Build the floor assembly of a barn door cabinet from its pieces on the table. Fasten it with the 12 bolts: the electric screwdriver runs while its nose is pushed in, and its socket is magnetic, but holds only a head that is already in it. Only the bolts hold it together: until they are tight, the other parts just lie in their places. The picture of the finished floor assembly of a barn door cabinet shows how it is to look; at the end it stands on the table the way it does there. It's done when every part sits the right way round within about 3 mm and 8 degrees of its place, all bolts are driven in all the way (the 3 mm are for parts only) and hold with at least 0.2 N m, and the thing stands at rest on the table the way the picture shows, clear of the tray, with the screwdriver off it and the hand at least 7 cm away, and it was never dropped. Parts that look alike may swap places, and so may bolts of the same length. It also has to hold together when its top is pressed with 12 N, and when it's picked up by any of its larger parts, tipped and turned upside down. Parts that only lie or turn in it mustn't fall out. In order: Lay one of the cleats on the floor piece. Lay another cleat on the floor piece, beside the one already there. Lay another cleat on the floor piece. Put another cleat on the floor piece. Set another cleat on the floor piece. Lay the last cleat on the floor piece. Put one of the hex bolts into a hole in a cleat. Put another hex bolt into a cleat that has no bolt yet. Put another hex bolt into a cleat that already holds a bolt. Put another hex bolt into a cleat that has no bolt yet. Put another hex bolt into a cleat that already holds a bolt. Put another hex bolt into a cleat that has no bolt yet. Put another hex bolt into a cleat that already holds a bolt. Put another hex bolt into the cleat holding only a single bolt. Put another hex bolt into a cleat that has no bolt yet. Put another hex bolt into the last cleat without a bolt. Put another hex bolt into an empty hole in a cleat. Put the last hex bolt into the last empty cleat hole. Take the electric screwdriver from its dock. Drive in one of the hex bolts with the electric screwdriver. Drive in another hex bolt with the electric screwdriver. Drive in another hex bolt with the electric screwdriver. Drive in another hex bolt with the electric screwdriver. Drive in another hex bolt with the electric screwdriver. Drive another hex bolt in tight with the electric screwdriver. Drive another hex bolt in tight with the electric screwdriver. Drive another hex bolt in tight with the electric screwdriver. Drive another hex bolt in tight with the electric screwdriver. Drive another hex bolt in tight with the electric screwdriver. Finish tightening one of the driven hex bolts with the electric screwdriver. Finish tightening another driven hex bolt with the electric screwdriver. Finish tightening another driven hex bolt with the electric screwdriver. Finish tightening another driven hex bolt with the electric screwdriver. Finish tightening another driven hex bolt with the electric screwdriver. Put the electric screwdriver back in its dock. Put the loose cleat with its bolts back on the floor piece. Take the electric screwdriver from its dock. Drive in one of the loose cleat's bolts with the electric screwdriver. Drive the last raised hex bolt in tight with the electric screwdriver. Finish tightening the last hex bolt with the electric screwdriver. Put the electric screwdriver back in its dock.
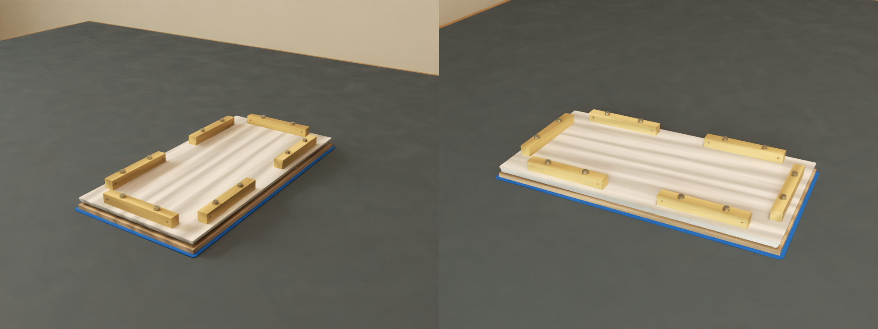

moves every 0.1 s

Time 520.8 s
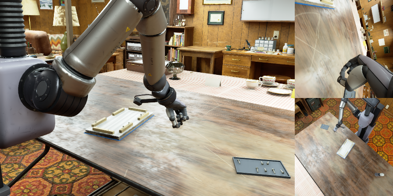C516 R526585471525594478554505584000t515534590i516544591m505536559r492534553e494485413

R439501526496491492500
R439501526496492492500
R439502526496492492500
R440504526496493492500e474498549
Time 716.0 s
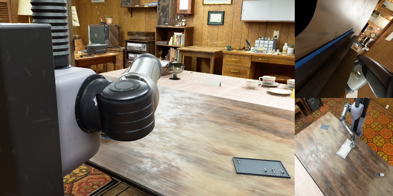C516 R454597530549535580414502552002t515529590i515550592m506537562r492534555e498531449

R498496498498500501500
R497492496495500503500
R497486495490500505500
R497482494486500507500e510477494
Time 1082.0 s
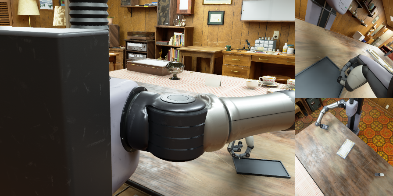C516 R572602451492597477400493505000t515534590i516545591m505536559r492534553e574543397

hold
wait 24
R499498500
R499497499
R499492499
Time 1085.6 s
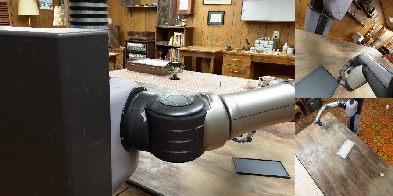C516 R572588450492597477400493505000t515534590i516545591m505536559r492534553e575537394

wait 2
R499499500
hold
B500501500
B501506500
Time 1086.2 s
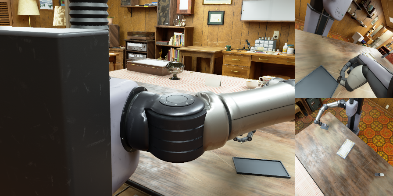C516 R572588451492597477400493505000t515534590i516545591m505536559r492534553e575537394

B503514500
B505523500
B507531500
B508538500
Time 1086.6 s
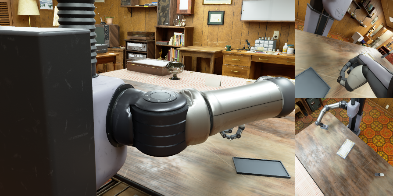C516 R563588457492597477400493505000t515534590i516545591m505536559r492534553e568537400

B509544500
B511550500
B512556500
B513562500
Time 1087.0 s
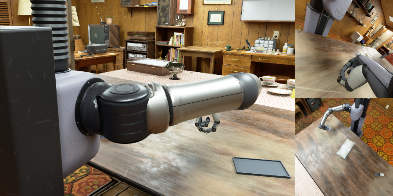C516 R546588470492597477400493505000t515534590i516545591m505536559r492534553e552537412

B514566499
B515569499
B515571500
B515573500
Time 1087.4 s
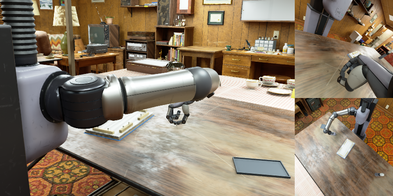C516 R523588488492597477400493505000t515534590i516545591m505536559r492534553e529537430

B515574500
B515574500
B515572500
B515570500
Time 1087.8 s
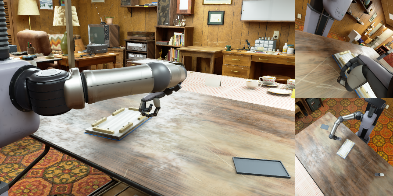C516 R498588507492597477400493505000t515534590i516545591m505536559r492534553e504537448

B514567500
B513563500
B513559499
B512553499
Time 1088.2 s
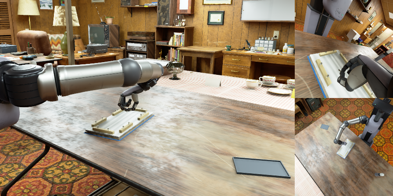C516 R478588523492597477400493505000t515534590i516545591m505536559r492534553e483537465

B510547500
B508540500
B507534500
B506526500
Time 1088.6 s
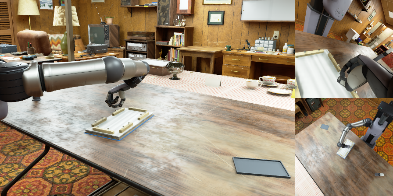C516 R465588533492597477400493505000t515534590i516545591m505536559r492534553e469537476

B504518500
B502509500
hold
hold
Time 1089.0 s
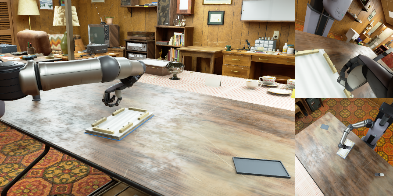C516 R462588535492597477400493505000t515534590i516545591m505536559r492534553e465537479

hold
hold
hold
hold
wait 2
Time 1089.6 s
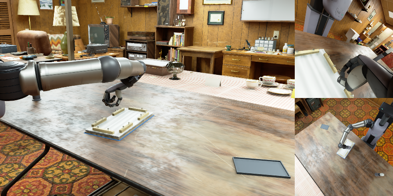C516 R462588535492597477400493505000t515534590i516545591m505536559r492534553e465537479

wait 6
R499498500
R499496499
R499494499501502500500
R499491500503505500500
R501490501505509499500
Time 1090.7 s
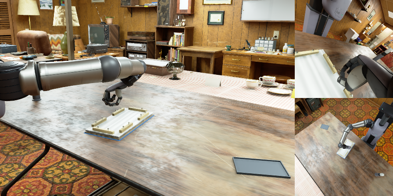C516 R462587535492597478400493507000t515534590i516545591m505536559r492534553e466536478

R502489502508514498500
R504490503509517497500
R505491505511520497500
R507492506511521496500
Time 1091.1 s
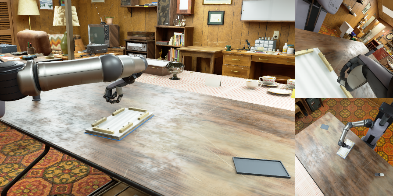C516 R463584536491599488403494522000t515534590i516545591m505536559r492534553e468534470

R508493508511521496500
R508495510511521495500
R508497512511521494500
R509498514511522493500
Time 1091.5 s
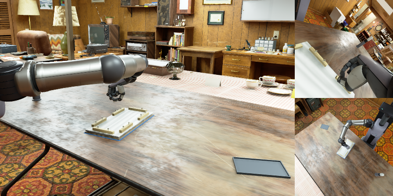C516 R466583539495600501410495543000t515534590i516545591m505536559r492534553e470533462

R509498514510522493500
R510499515510522493500
R510500516509521492500
R511502516508521491500
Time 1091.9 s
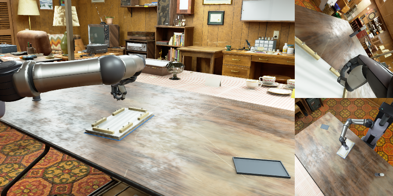C516 R470583544505599511422497563000t515534590i516545591m505536559r492534553e471533456

R511502517508521490500
R511503518507522490500e500499494
R510503518507522490500
R509504519507521490500
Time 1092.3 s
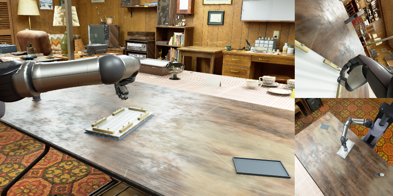C516 R474584550518597516439499579000t515534590i516545591m505536559r492534553e471532454

R509504519506521489500
R509505520505521489500
R509506519505521489500
R508507519504521489500e496490518
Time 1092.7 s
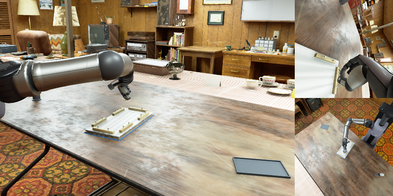C516 R478586556533593515458500591000t515534590i516545591m505536559r492534553e470529457

R508506518504521488500
R508506518503522488500
R508506517502522488500
R508506516502522488500
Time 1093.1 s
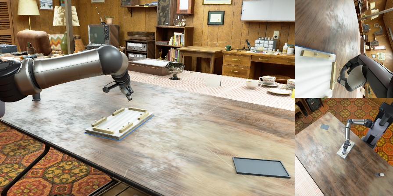C516 R481588561547588508480502598000t515534590i516545591m505536559r492534553e469527464

R507507515501522488500
R506507515501522488500
R505507514500522488500
R504507512499522488500
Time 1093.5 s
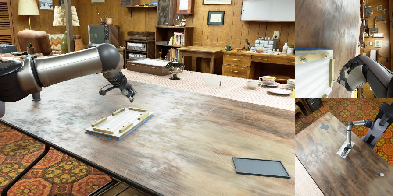C516 R484590565558581496504502600000t515534590i516545591m505536559r492534553e466526474

R503507510498521488500
R502507508498521488500e482509536
R501506507497520488500
R499505505497518490500
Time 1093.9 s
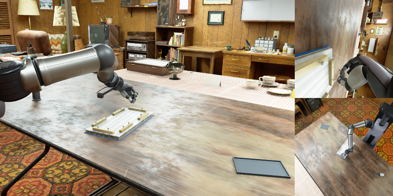C516 R485592568564574482524503597000t515534590i516545591m505536559r492534553e460528486

R498504503497515492500
R498503502498510495500
R498501501499506497500
hold
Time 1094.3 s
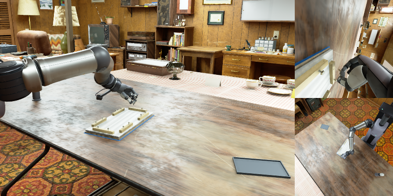C516 R485594568566568469540503592000t515534590i516545591m505536559r492534553e456530492

hold
hold
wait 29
R499498499
R500496499
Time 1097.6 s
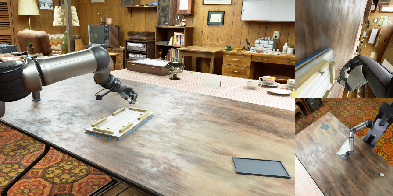C516 R485594568566568468541503591000t515534590i516545591m505536559r492534553e455531493

R500493499501499502500
R500490499503499504500
R499489499506498509500
R497489499508498514500
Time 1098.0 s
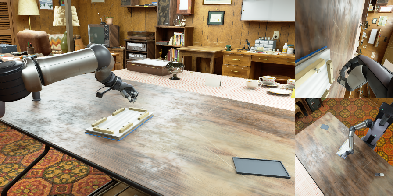C516 R485591568563572472539502592000t515534590i516545591m505536559r492534553e457529491

R493492499510499518500
R487495499510499521500
R478497500510500522500e512502482
R469498500509500523500
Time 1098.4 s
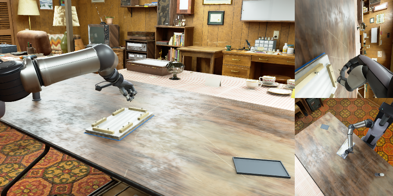C516 R482591569548585480538500592000t515534590i516545591m505536559r492534553e461528485

R460498500509500523500
R455497499509500523500
R452499499510500523500
R453501499509500523500
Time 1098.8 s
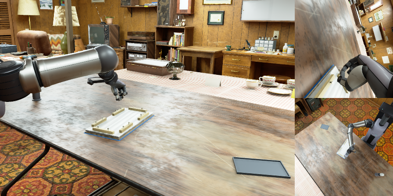C516 R466591569523597490538500592000t515534590i516545591m505536559r492534553e463528480

R458507499509500523500e508511488
R466513500509500523500
R476521499509500523500
R485526499509500523500
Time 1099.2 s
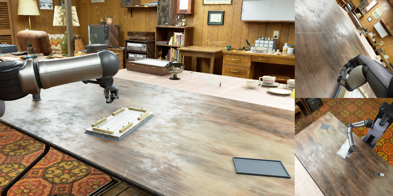C516 R455595569498600500538500593000t515534590i516545591m505536559r492534553e465532477

R490527499509500521500
R493526499507500518500
R494522499505500512500
R496517499503500507500
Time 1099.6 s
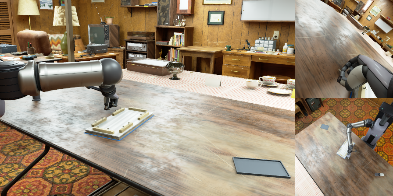C516 R453603569480598507538501593000t515534590i516545591m505536559r492534553e467538474

R497512500
R499507500
hold
R499501500
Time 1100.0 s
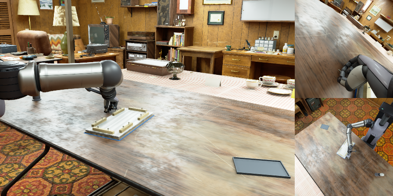C516 R452606570478597508538500593000t515534590i516545591m505536559r492534553e467540474

hold
hold
R499500500
hold
hold
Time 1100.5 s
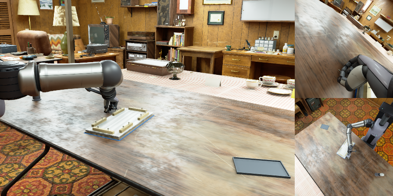C516 R452606570478597508538500593000t515534590i516545591m505536559r492534553e467540474

hold
Rt500499500i500501500
Rt500498500i500502500
Rt500497500i500503500
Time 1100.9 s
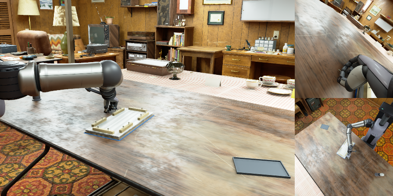C516 R452606570478597508538501593000t515533590i516546591m505536559r492534553e467540474

hold
hold
Rm500500502r500500501
Ri500501501r500500502
Rt500499501i499501501m500500502
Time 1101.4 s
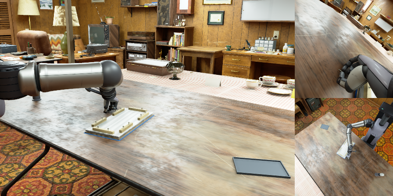C516 R452606570478597508538501593000t515531590i516548591m505536561r492534554e467540474

Rr500500502
Rm500500501
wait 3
R499497500
R501494499
R504490497
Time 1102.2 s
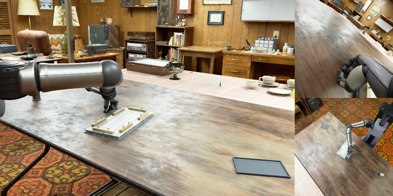C516 R452606570478597508538501593000t515530591i515549592m505536562r492534555e467539474

R508488496
R511489495
R510491496
R507494497
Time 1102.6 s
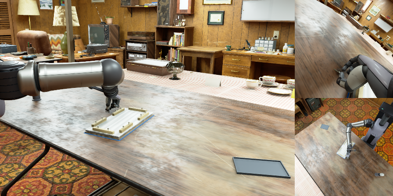C516 R455602568478597508538500593000t515530591i515549592m505536562r492534555e468538472

R503497498
hold
hold
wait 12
R497500501
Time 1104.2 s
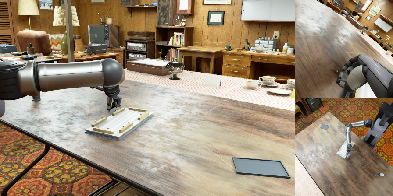C516 R456602568478597508538500593000t515530591i515549592m505536562r492534555e468538471

R495501502500499500500
R492504503500498500500
R490506504500497500500e498507505
R489508505500497500500
